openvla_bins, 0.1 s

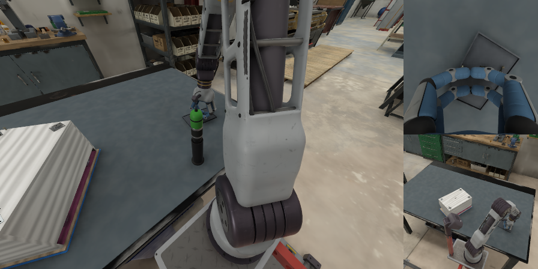R 3 -89 680, -5 76 64, -89 -33 32, 0, tips 18 -8 130, 18 7 130, -18 8 131, -18 -9 131. Base. Camera 443, 0 -70 -72

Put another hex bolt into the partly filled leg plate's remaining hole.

127 127 126 128 128 128 0 128 128 128 128 128 128 128 127 128 128 128 128 128 128 128
